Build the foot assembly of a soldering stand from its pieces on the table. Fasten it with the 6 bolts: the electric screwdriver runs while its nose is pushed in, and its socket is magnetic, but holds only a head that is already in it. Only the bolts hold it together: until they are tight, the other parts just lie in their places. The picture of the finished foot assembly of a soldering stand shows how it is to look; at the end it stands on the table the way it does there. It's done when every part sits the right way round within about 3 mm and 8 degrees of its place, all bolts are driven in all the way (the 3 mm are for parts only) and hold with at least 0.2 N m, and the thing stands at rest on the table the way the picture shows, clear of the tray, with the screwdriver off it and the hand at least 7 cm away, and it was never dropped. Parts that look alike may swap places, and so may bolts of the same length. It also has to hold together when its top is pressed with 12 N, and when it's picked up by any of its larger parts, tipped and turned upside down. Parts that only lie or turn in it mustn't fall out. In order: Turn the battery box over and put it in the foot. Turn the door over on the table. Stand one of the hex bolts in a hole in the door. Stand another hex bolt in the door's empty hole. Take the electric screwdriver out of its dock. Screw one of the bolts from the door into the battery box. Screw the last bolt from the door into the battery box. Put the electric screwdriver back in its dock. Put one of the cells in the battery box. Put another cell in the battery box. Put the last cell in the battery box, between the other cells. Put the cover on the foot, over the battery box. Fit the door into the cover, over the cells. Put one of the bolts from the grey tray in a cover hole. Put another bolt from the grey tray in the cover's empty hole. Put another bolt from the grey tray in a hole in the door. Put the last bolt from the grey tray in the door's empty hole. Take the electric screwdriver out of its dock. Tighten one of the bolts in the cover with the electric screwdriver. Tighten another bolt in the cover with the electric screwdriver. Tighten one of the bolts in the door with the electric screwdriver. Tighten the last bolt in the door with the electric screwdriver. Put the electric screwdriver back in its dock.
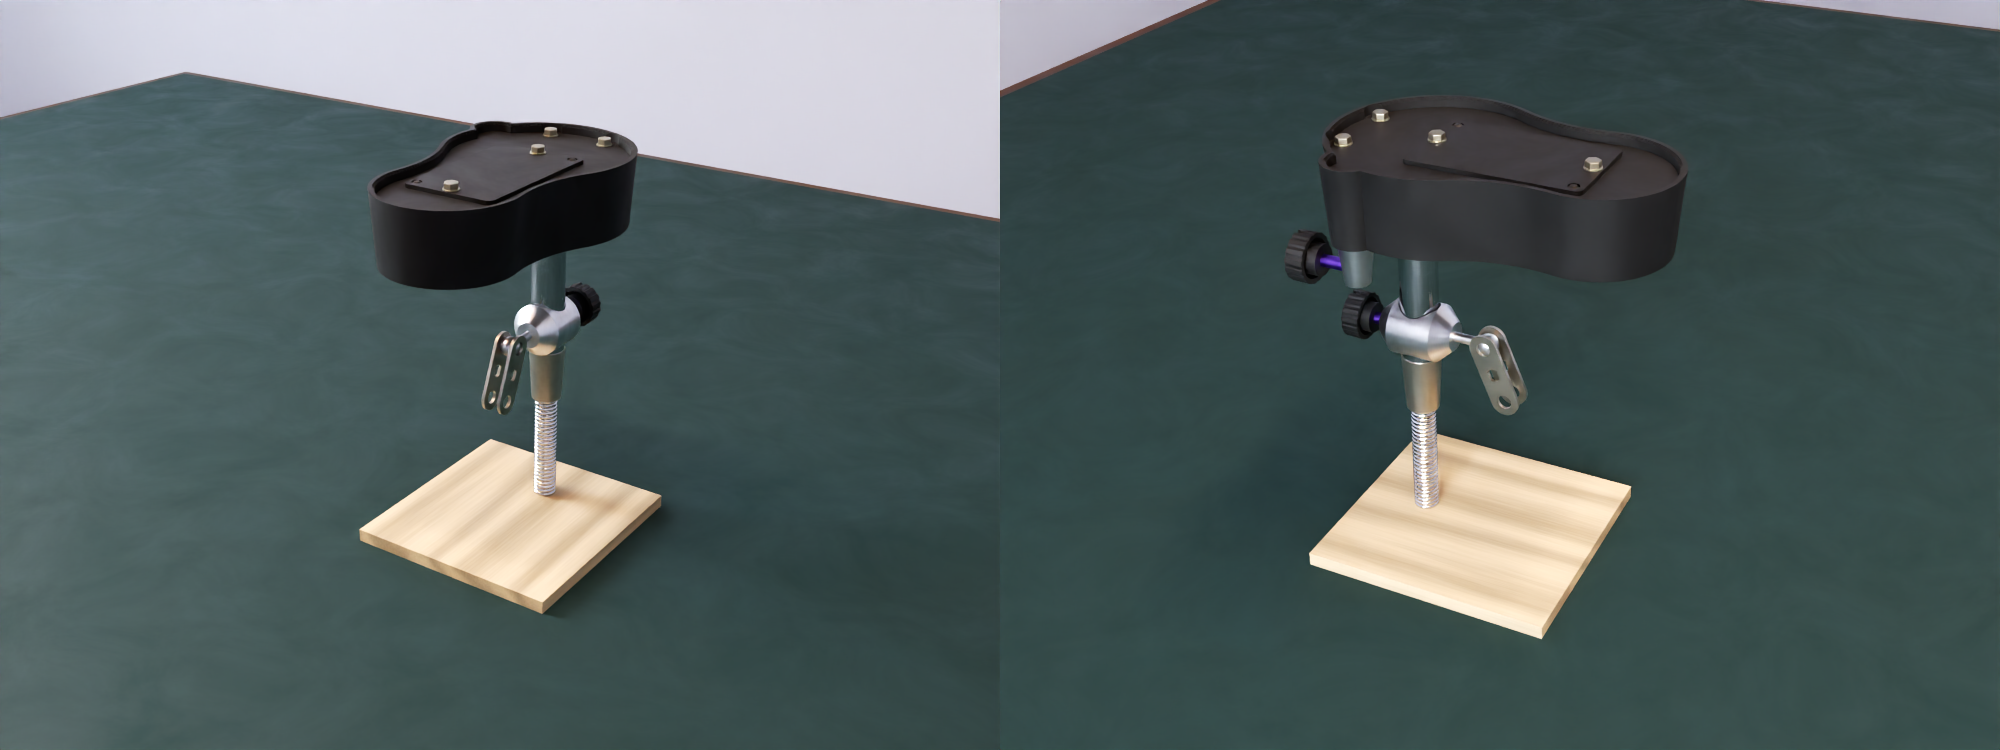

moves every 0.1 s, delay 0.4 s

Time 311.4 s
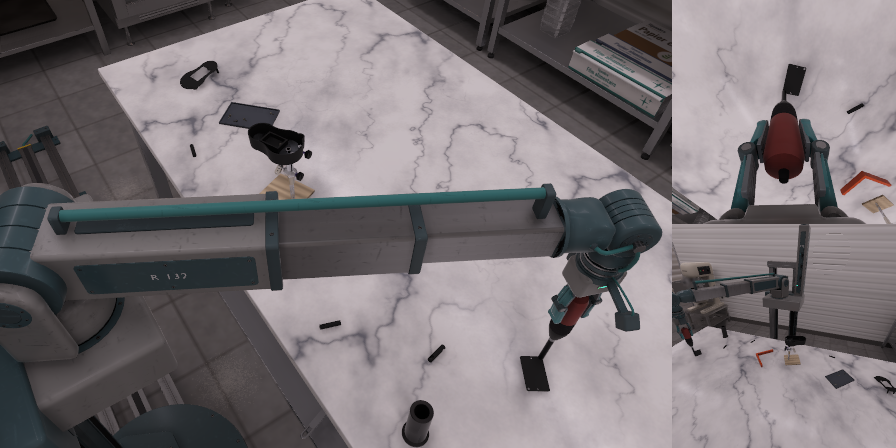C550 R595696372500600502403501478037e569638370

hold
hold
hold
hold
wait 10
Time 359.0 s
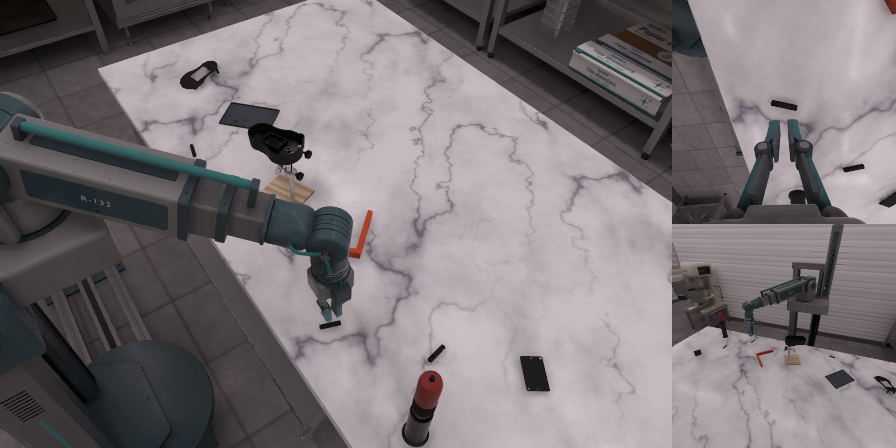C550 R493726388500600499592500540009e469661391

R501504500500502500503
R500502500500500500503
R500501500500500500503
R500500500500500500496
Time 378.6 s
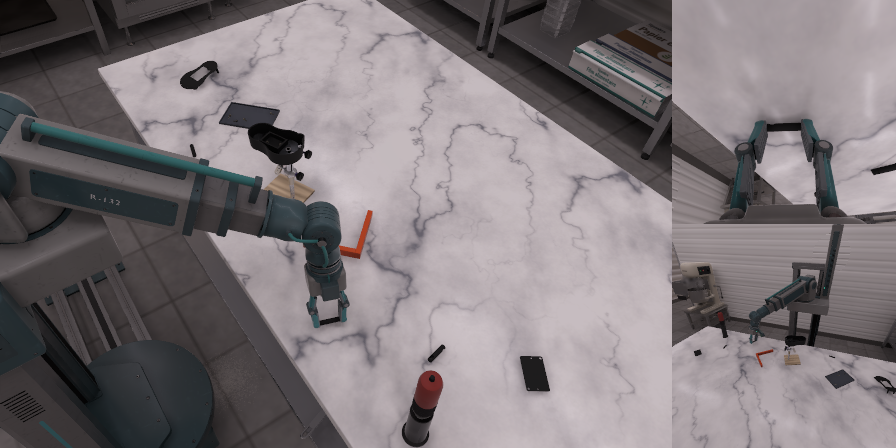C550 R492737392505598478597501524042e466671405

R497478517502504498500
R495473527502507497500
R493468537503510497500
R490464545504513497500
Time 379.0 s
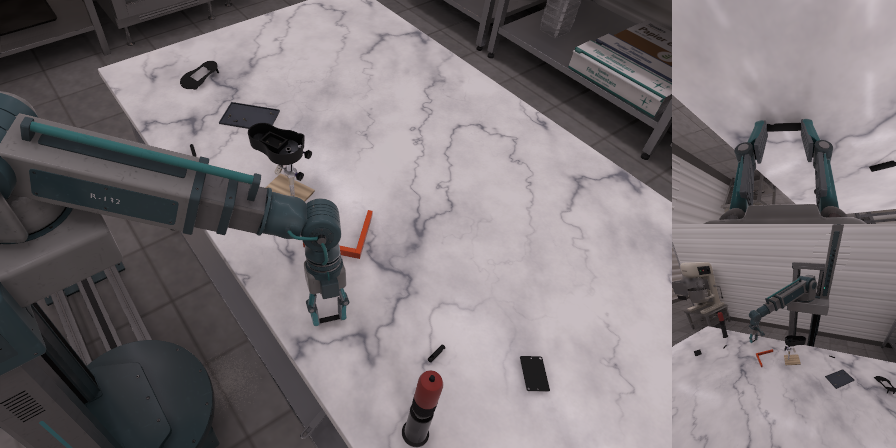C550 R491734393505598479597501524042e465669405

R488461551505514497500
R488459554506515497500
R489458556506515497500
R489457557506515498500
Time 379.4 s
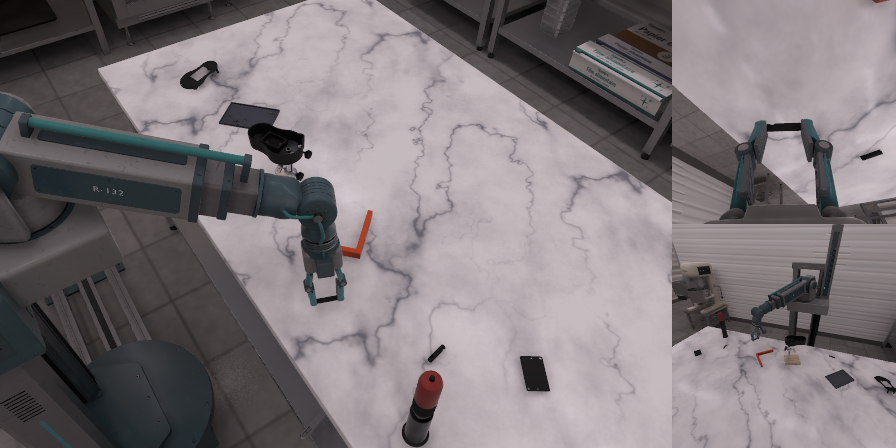C550 R489723405506598481599496513042e462661412

R489457557506514498500
R488458558506514499500
R488459557506515499500
R489460557506515500500
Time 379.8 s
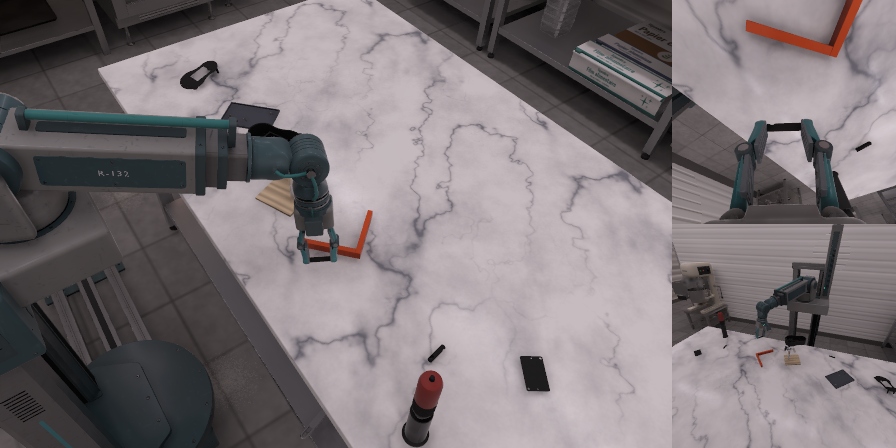C550 R486712420506599485600493499042e458650423

R488460557505515500500
R487460557505515501500
R484463557505515501500
R479469556505516501500
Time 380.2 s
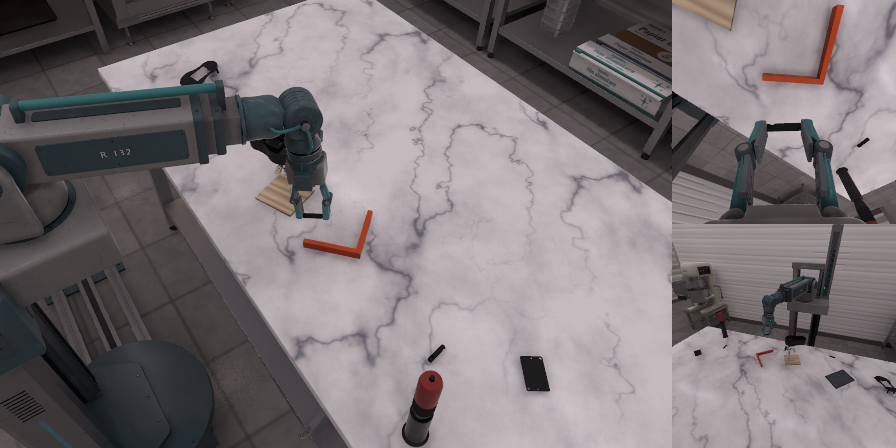C550 R482697439506599491598493481042e455640435

R472477556505516502500
R465487556505516502500
R461494553504515503500
R460500549504514503500
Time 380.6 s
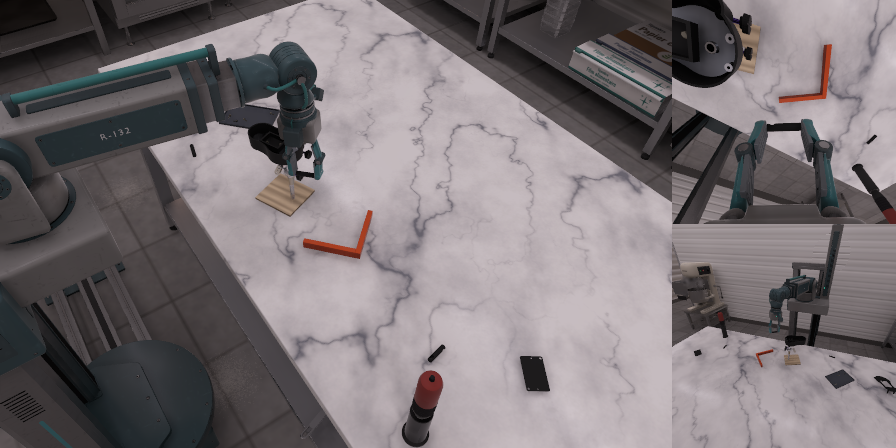C550 R477686457504600495594494465042e453630447

R463504542503512503500
R470510534503510502500
R478515524502507502500
R487519514
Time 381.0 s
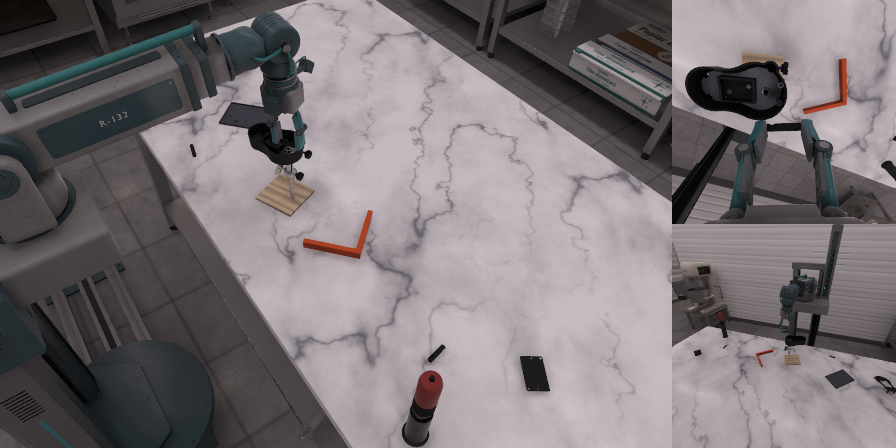C550 R467684471501600498588498452042e445628459

R493519507
R498516504
R499511502500501500500
R500507501
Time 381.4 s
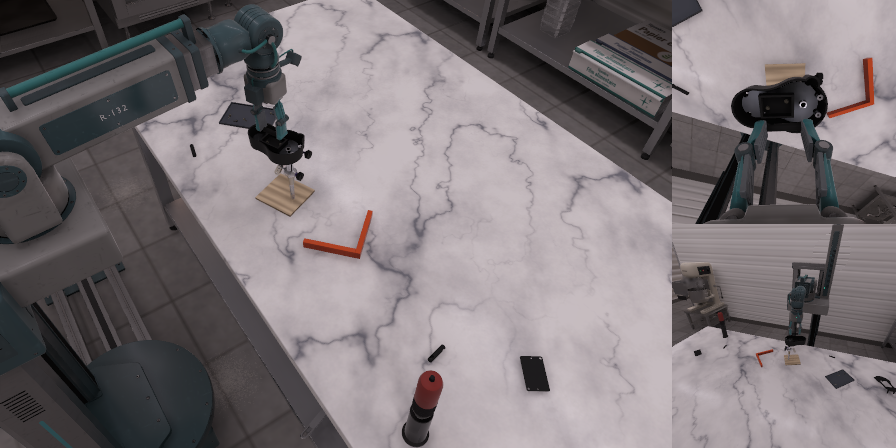C550 R459689481499600500583501444042e440631465

hold
hold
hold
hold
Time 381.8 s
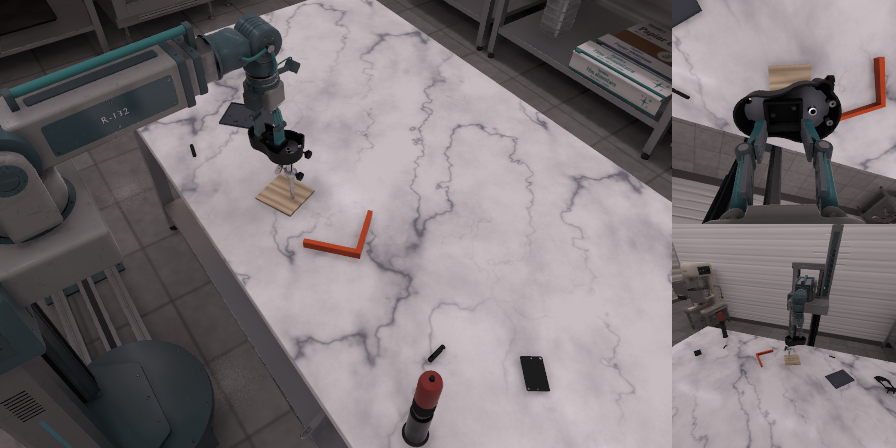C550 R459692481499600500583501444042e439634466

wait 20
R500501500
R500503500
R500506500
R500508500
R500509500
R500508500
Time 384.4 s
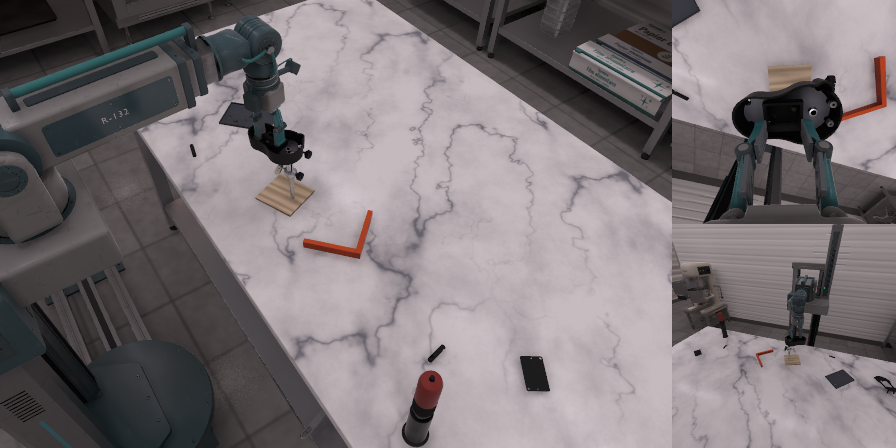C550 R459693481499600500583501444042e439635466

hold
hold
R500500500
hold
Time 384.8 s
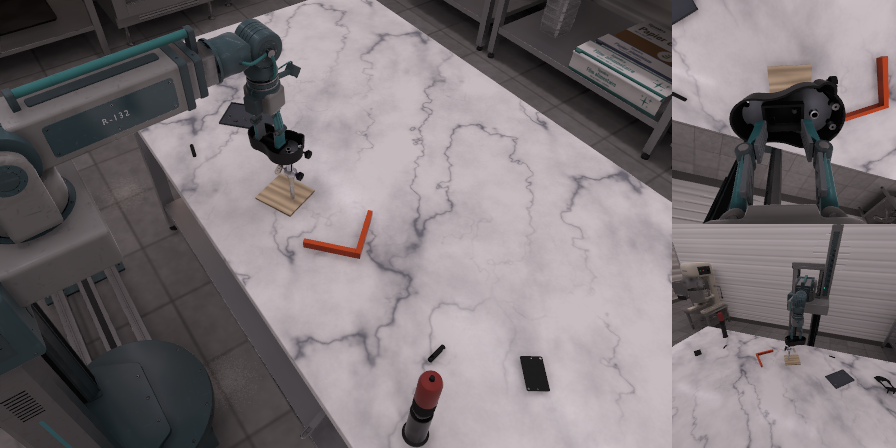C550 R459695481499600500583501444042e439637466

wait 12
R500500500500500500515
R500500500500500500505
hold
hold
hold
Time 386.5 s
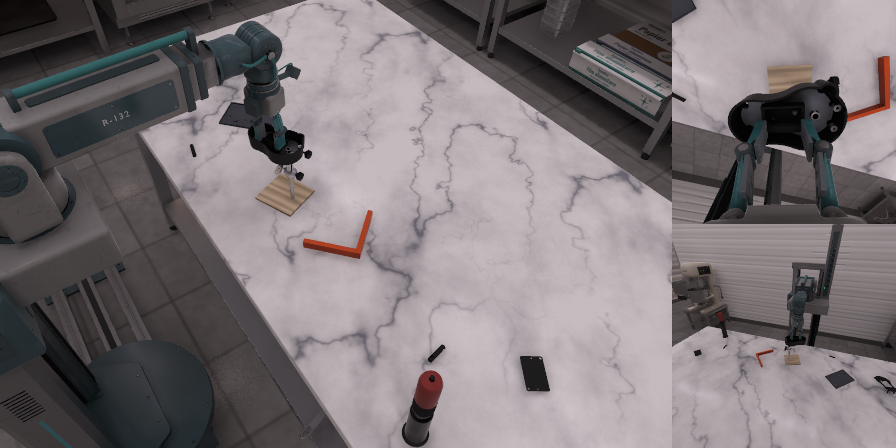C550 R459695481499600500583501443042e439637465

hold
hold
hold
hold
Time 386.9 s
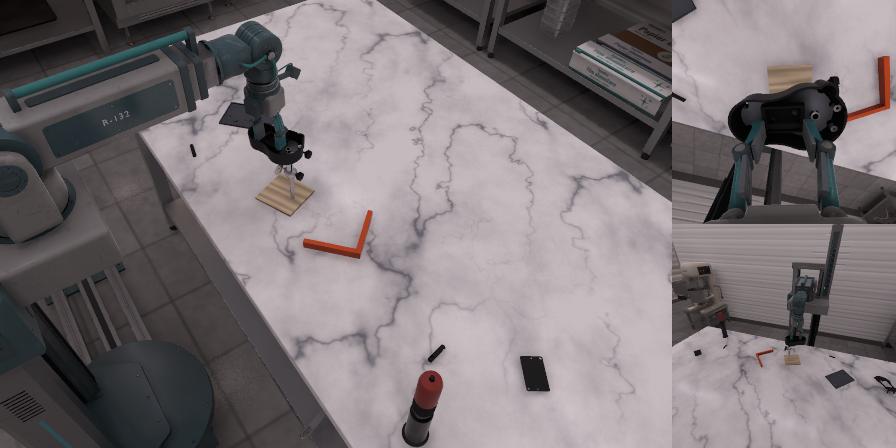C550 R459695481499600500583501443047e439637465

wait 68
R500499500
R500498500
R500495500
R500492500
R500489500
R500487500
R499486501500497500500
R498486503500493500500
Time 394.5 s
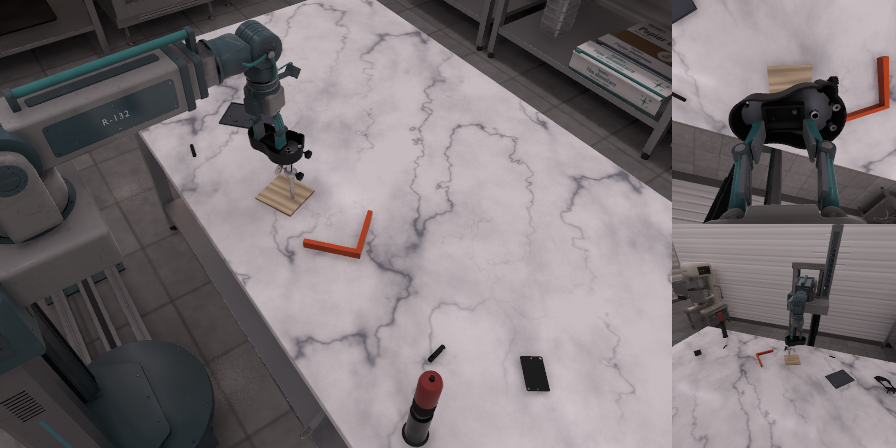C550 R459694481499600500583501444047e439636465

R495488505500486500500
R493491508500477500500
R490494511500467500500
R488495514500458500504
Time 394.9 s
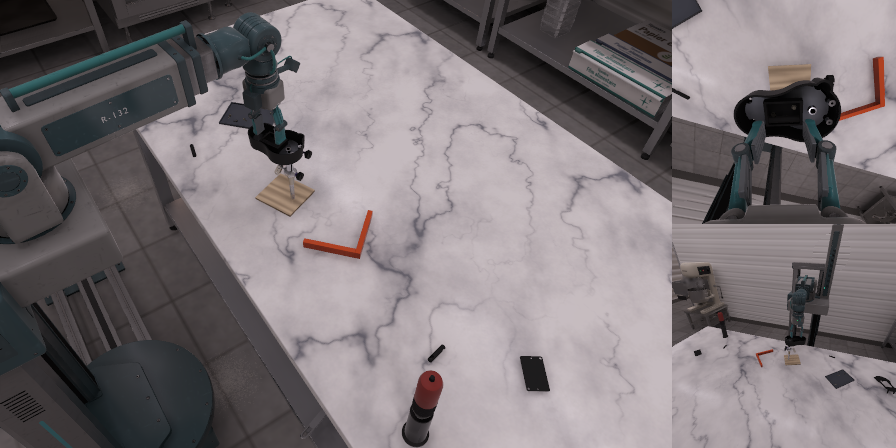C550 R458690482499600500584501446047e439632466

R486496516499452500500
R486497517499450500500
R486498517500449500500
R486498517500448500500
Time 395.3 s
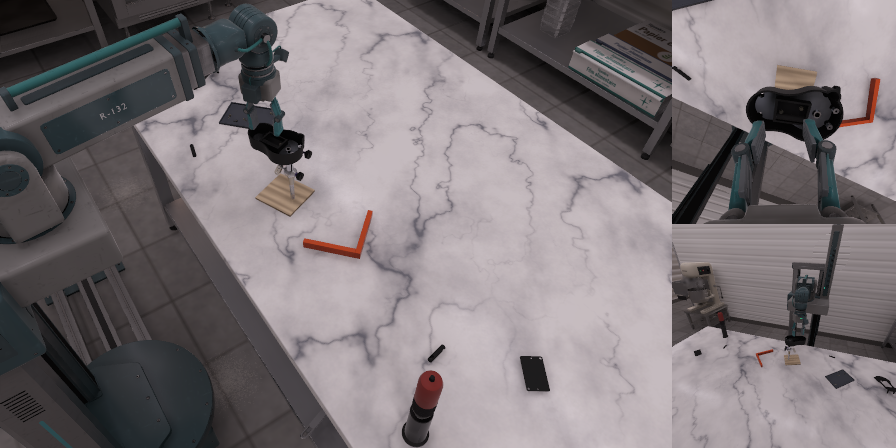C550 R456688484499600500596501472047e437631468

R486498517500448500500
R485497518500447500500
R484497518500448500503
R484497518500448500500
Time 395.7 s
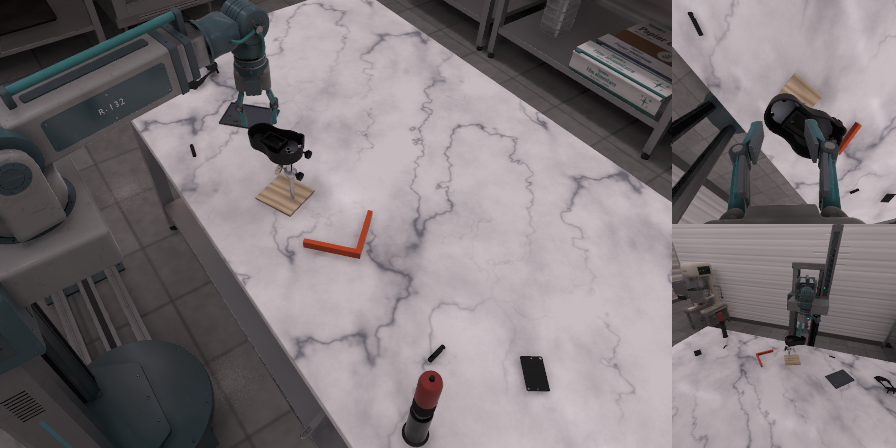C550 R452687489500600499597500525051e434630472

R484498518500448500500
R485498518500448500496
R485498518500447500500
R485498518500447500500
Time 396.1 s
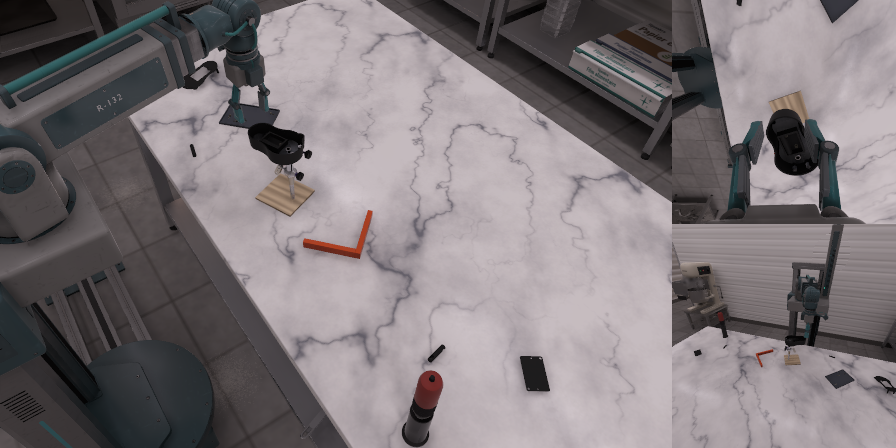C550 R447686494501600499569500572055e430629477

R485498518500447500500
R485498518499448500500
R485499518499448500500
R484500517500448500500
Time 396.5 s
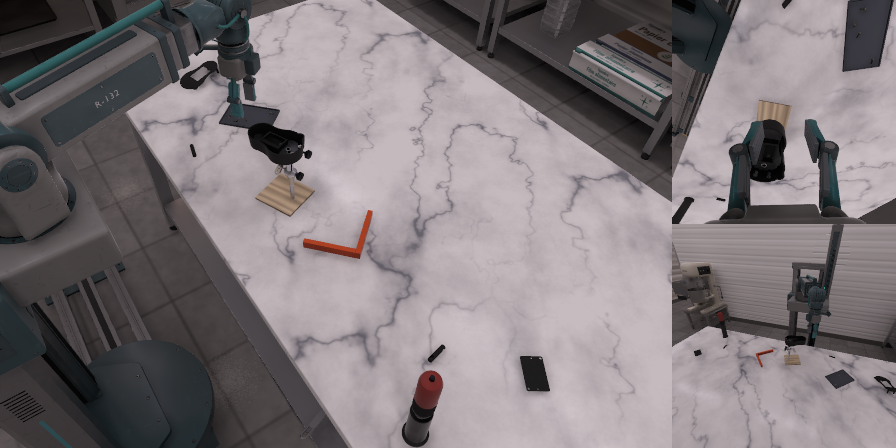C550 R443685500502600500521500598051e427629481

R483504516500448500500
R482508514500448500500
R481515513500448500500
R480521510500448500500
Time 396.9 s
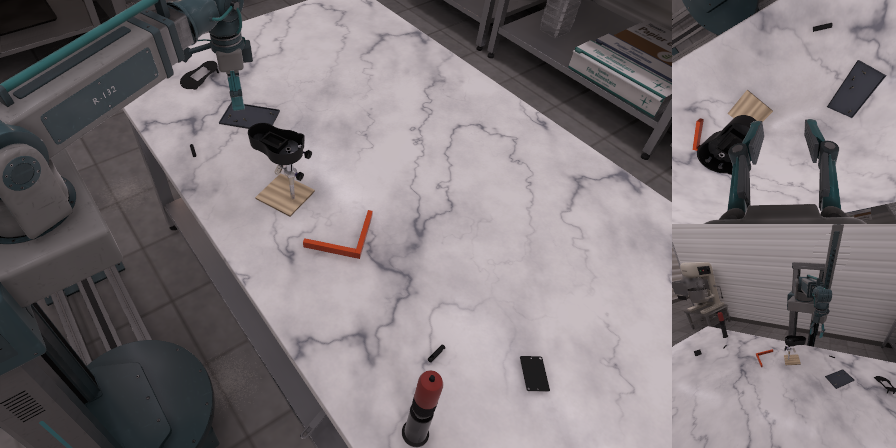C550 R439685506502600500466501594051e423628486

R479524509500447500500
R478526508500447500500
R477526507500447500500
R477527507500448500500
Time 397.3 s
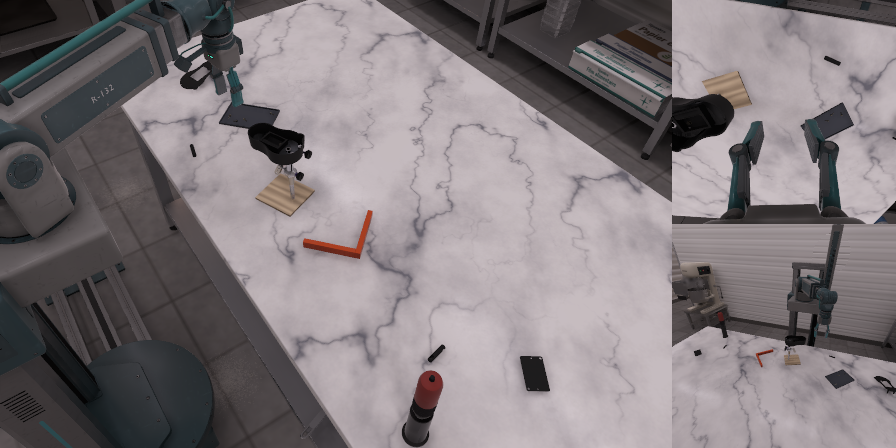C550 R433688510502600501422501563051e419631489

R477527507500448500500
R477527507500448500500
R478527508500448500500
R478528508500448500500
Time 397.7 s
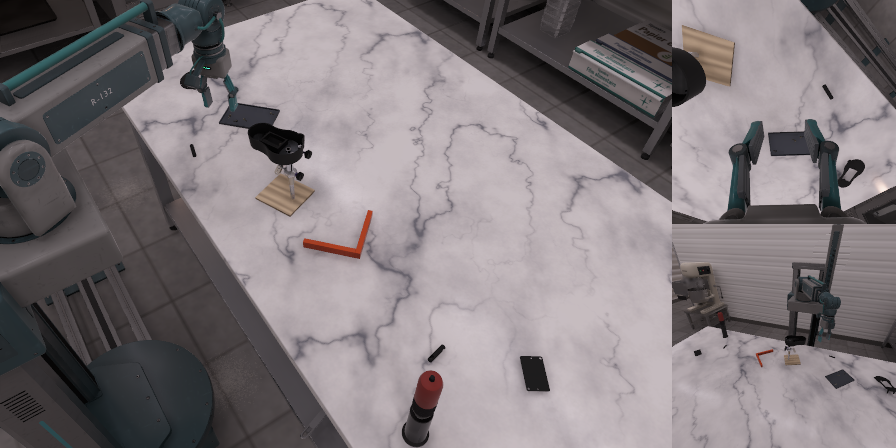C550 R426697513501600502401501512051e413638491

R479528508500448500500
R478529507500448500500
R478528507500448500500
R477527506500447501500
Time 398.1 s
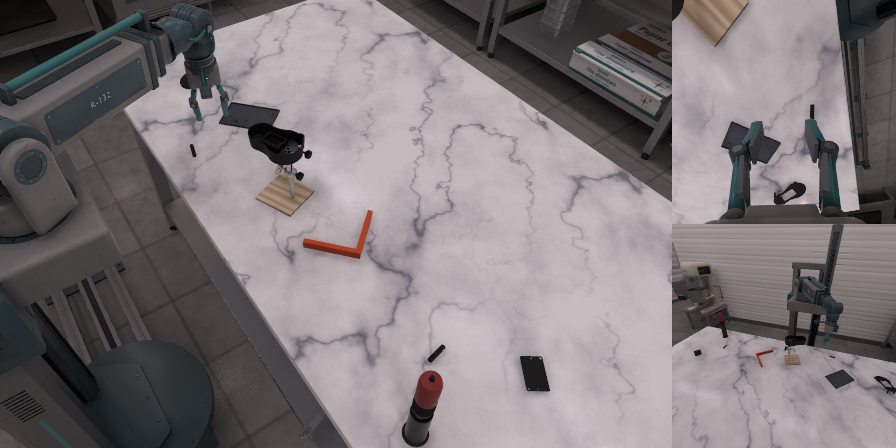C550 R419705515501600502409502458051e408644492

R477526507500447500500
R477527508500447500500
R477527508500449500500
R478528508500450500500
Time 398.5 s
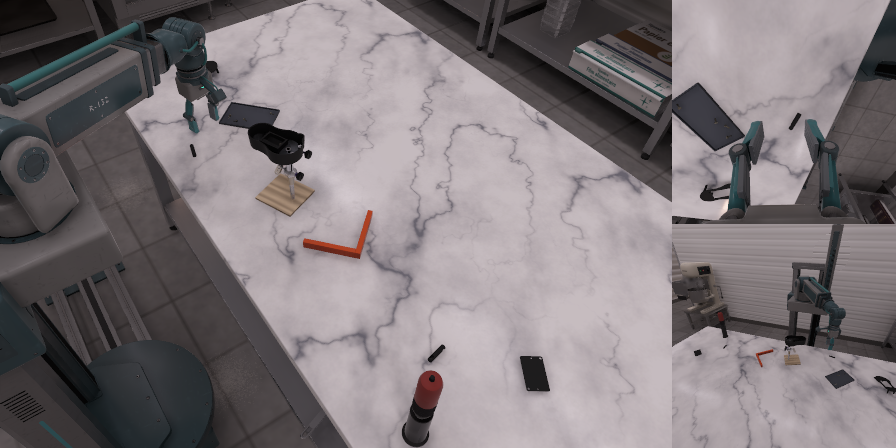C550 R412714518499600502445501417051e402651494

R481526507500456500500
R484524505500462500500
R489521503500473500500
R493517501500482501500
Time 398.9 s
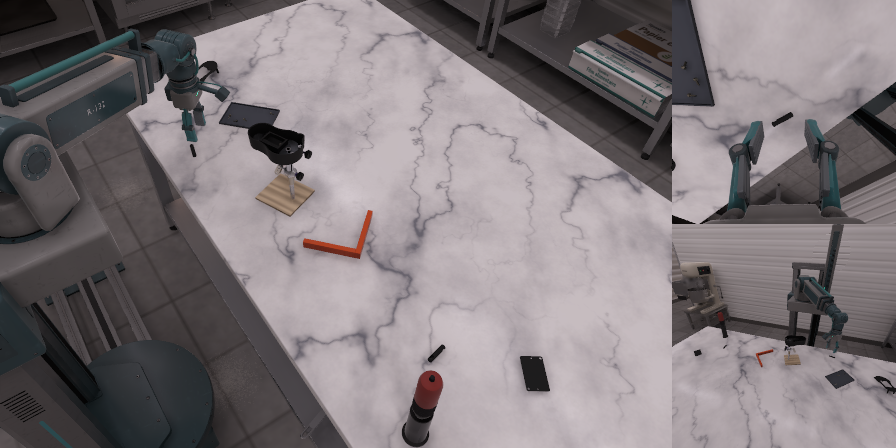C550 R405722520499600501496501400051e397658497

R496512501
R498507500
R499504500
hold
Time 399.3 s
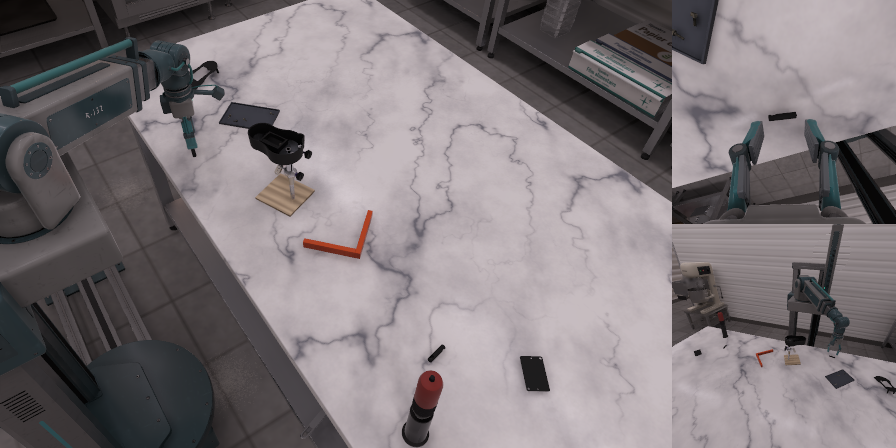C550 R401729521498600501532501405051e394664498

hold
hold
hold
hold
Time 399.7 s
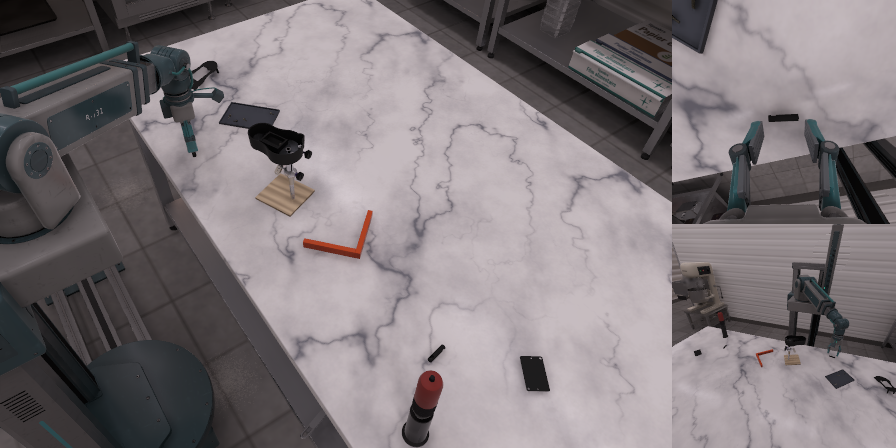C550 R400731521498600501534501406051e394665498

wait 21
R501503501498500504500
R501507501497499508503
R502511502495499511503
R502514502496499512503
R502513501497500509494
R501511500498500506500
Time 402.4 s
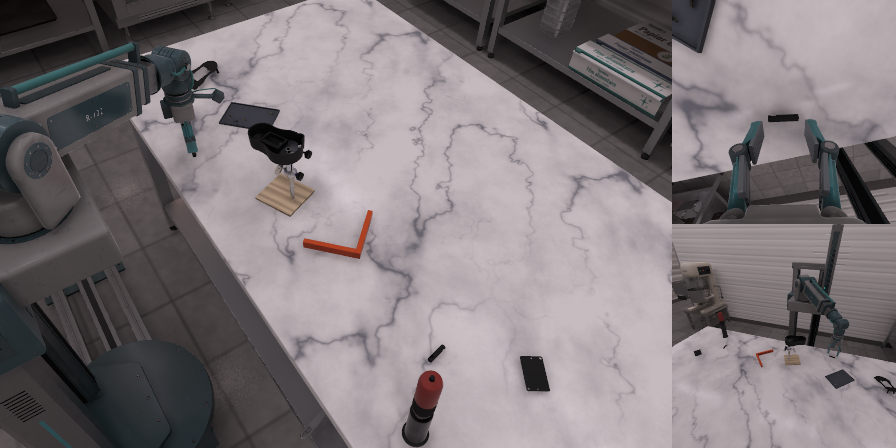C550 R400732521493600499534501406052e395666499

R500507500
R500505500499500501506
hold
hold
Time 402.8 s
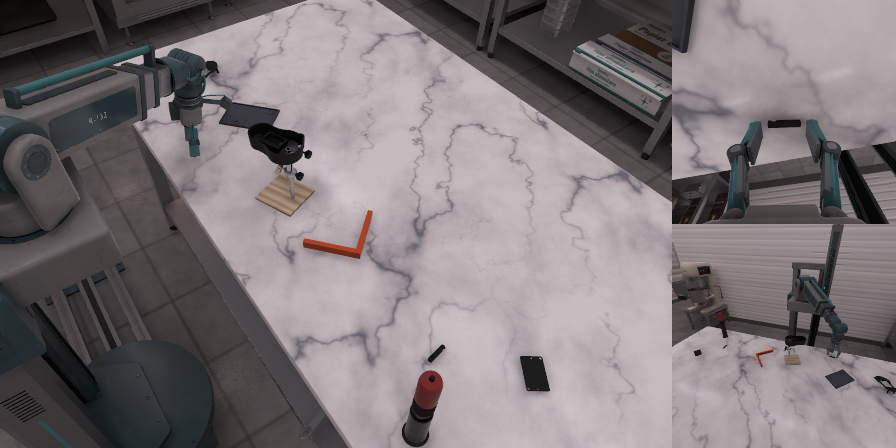C550 R401735522484599496534501406053e401670502

hold
hold
hold
hold
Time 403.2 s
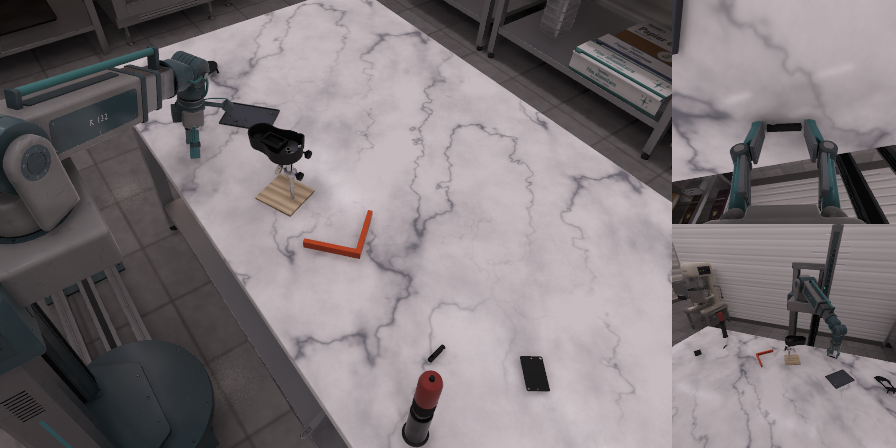C550 R401737522484599495534501406049e401671503

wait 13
R500500500500500500490
hold
hold
hold
R500500500500500500495
hold
hold
hold
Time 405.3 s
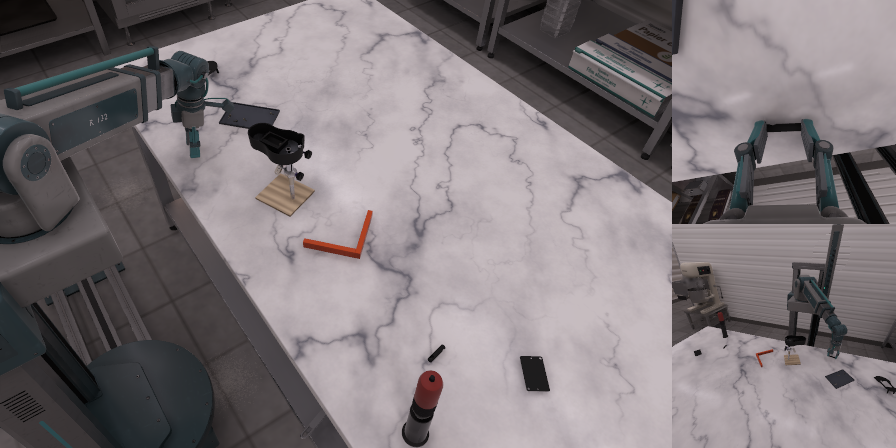C550 R401737522484599495534501406042e401671503

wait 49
R500499500
R500498500
R500495500
R501492500
R504486499500504500500
R508480496500509499500
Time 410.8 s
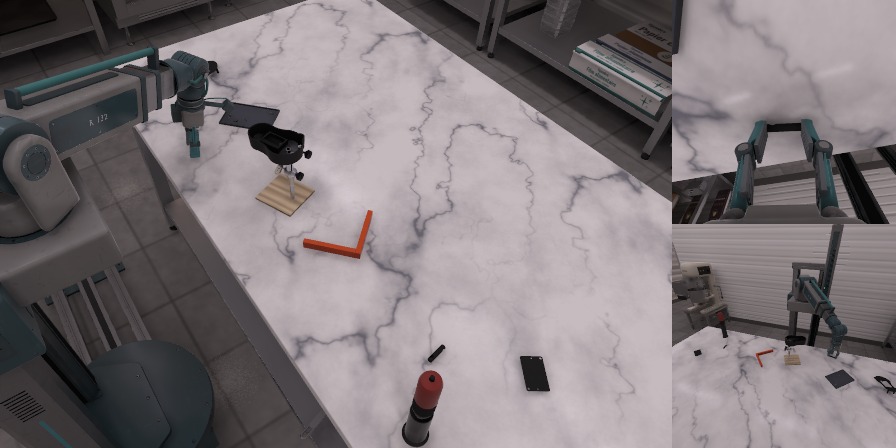C550 R401736522484599495534501406042e401671503

R514473491499518498500
R521467486498527497500
R529460482497536497500
R537455479496542496500
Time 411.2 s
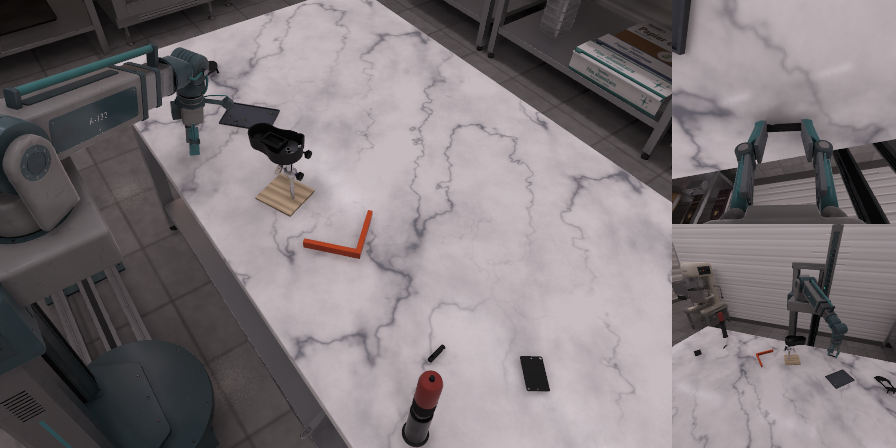C550 R402733521484599496531501405042e402668502

R541451478496547496500
R542449477496549496500
R542449475496550496500
R542450474496550496500
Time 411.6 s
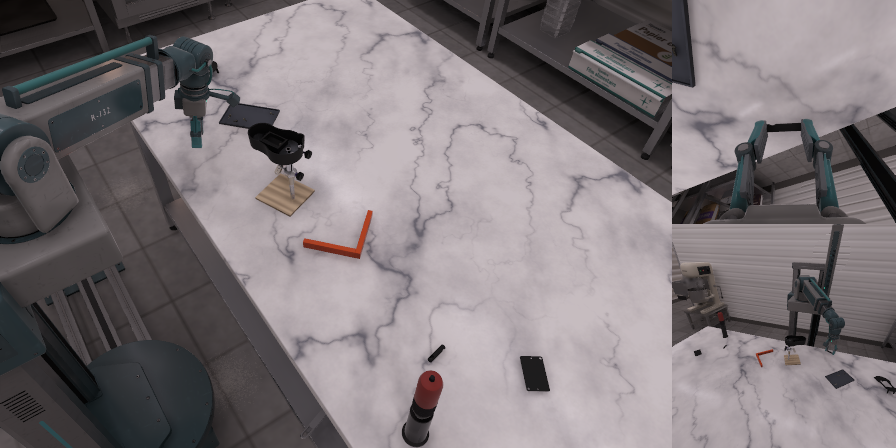C550 R411720516486599499493498400042e407658496

R542450473497551496500
R543450474497551497500
R542450475497551497500
R542452475497551497500
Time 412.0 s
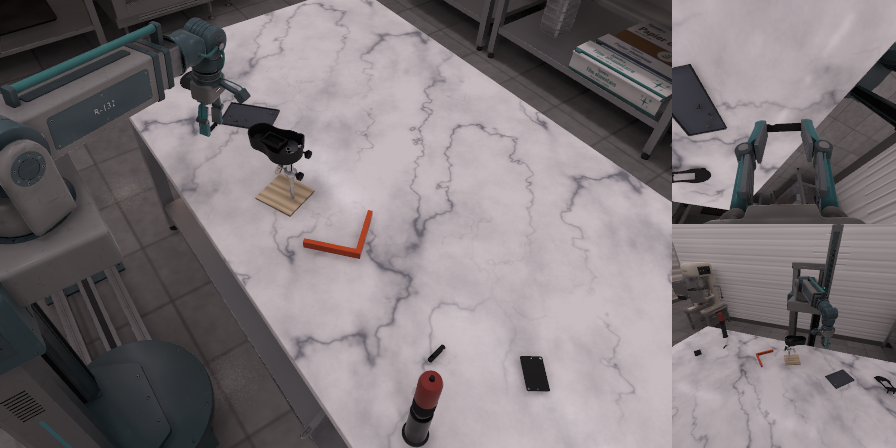C550 R423706510489599501449495414042e416645489

R542459475497551497500
R542467475498551497500
R543479476498551497500
R543491475498550497500
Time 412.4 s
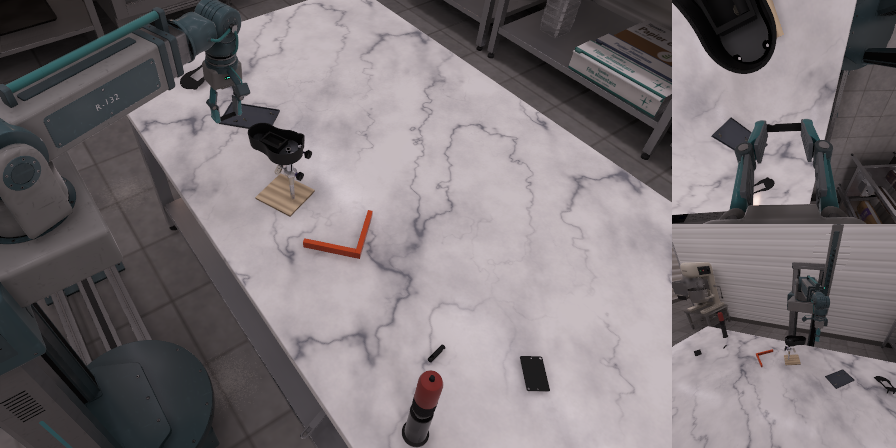C550 R436691502493600503412495452042e424633481

R542500476498549497500
R539506477499546497500
R534511481499540497500
R528516484499532498500
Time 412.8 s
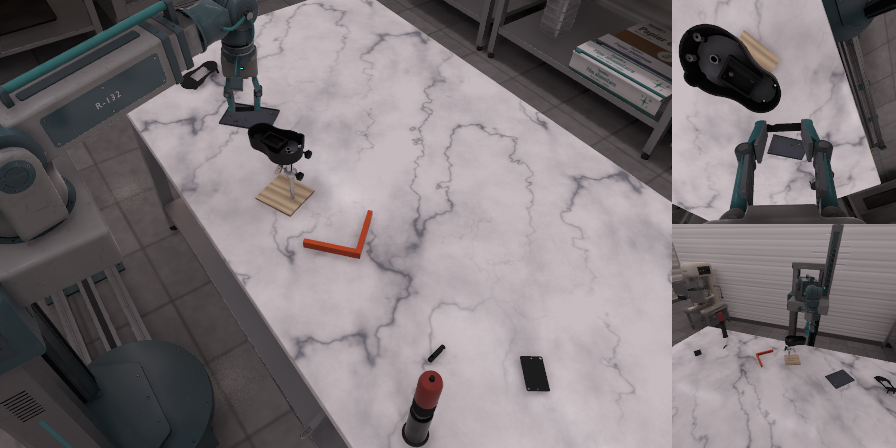C550 R449683494497600503400497504042e433627475

R519519489499522498500
R512521493500513499500
R505518497
R502515498
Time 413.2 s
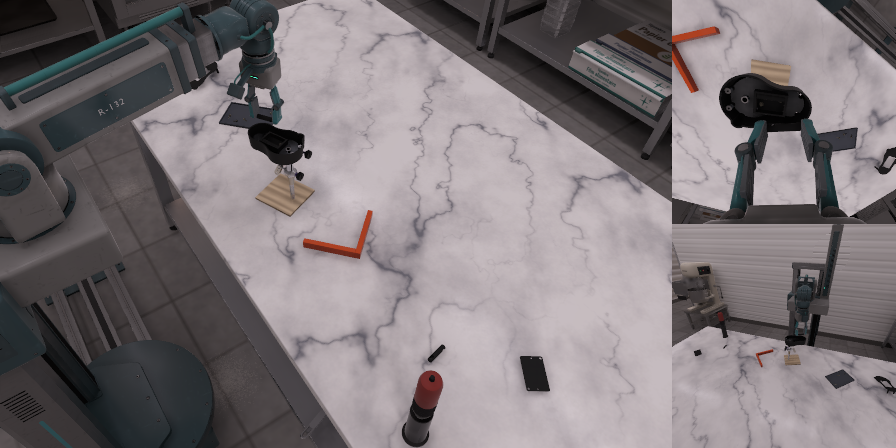C550 R460685487501600503412500547042e440629470

R501510499
hold
R500502500
hold
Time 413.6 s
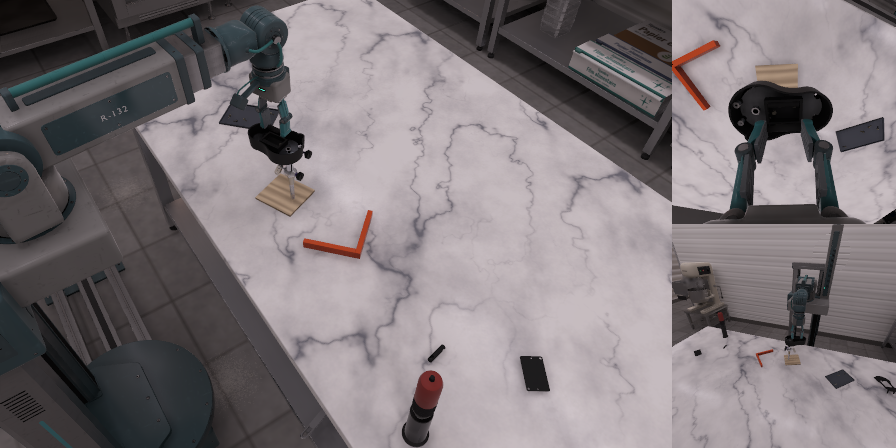C550 R463692485502600502417501557042e442633469

hold
hold
hold
hold
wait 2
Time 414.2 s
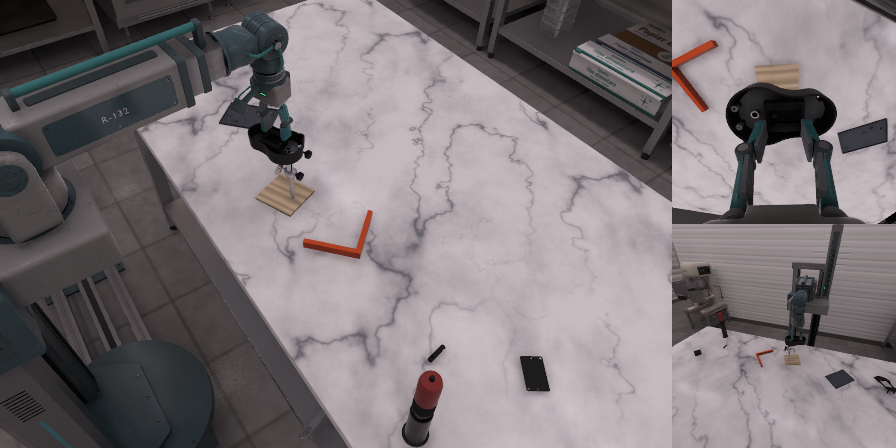C550 R463692485502600502417501556042e442634469

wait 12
R499500500
hold
hold
hold
hold
hold
hold
hold
hold
R500501500
R500503500
R500506500
R500508500
R500509500
R500508500
hold
hold
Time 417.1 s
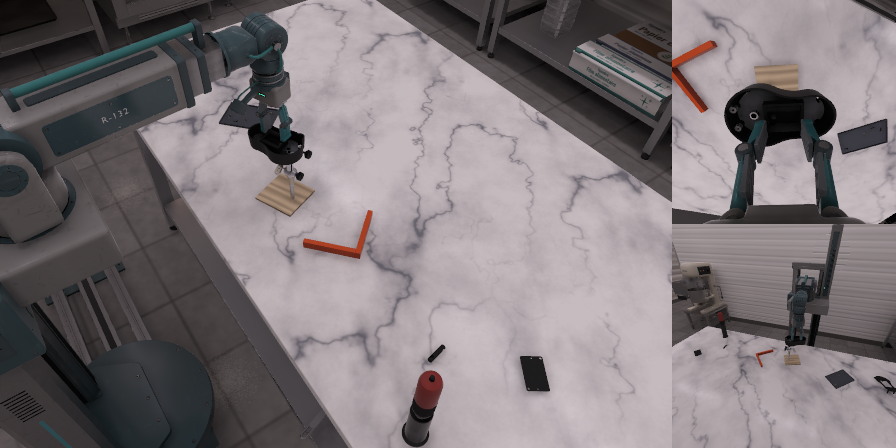C550 R463693485502600502417501557042e442635469

R500500500
hold
hold
hold
